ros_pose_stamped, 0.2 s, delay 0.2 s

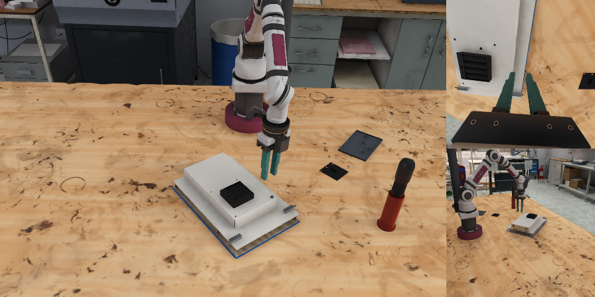R 413 49 97, -1 -3 -100, -63 77 -1, 24. Camera 1276 -46 815, -80 -3 -60, -4 100 0
pose: {position: {x: 0.4125, y: 0.0487, z: 0.0973}, orientation: {x: 0.336, y: -0.942, z: 0.012, w: 0.012}}
gripper: {position: 0.0237}

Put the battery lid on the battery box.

pose: {position: {x: 0.3668, y: 0.1221, z: 0.0800}, orientation: {x: 0.353, y: -0.935, z: 0.003, w: 0.010}}
